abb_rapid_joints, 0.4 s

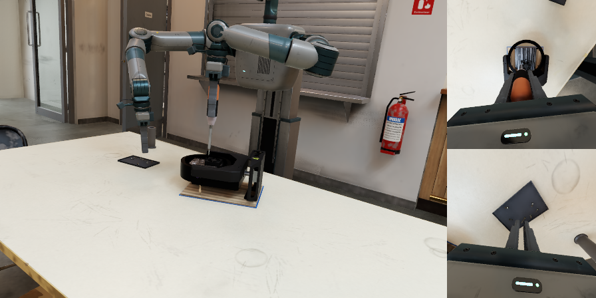R joints 89 32 -122 89 -85 57 90, 612 -209 55, -8 5 -100, -59 -81 0, 12. L joints 82 32 -75 91 -97 101 1, 660 175 279, 0 -1 -100, -84 -55 1, 35. Torso joints 769. Base. Camera 1597 917 475, -78 -57 -26, -60 79 8
T_ROB_R: MoveAbsJ [88.6,32.1,-121.9,89.0,-84.7,57.2,90.5], vmax, fine, tool0;
T_ROB_R: g_MoveTo 11.7;
T_ROB_L: MoveAbsJ [82.4,31.8,-75.3,90.9,-96.6,100.7,0.8], vmax, fine, tool0;
T_ROB_L: g_MoveTo 35.2;
Set_torso [769.1];
Set_base [0.0,0.0,0.0];

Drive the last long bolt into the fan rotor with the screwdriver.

T_ROB_R: MoveAbsJ [88.3,27.6,-124.8,87.1,-86.5,60.5,112.3], vmax, fine, tool0;
T_ROB_L: MoveAbsJ [82.5,31.8,-75.3,91.0,-96.5,100.7,0.8], vmax, fine, tool0;
T_ROB_L: g_MoveTo 25.4;
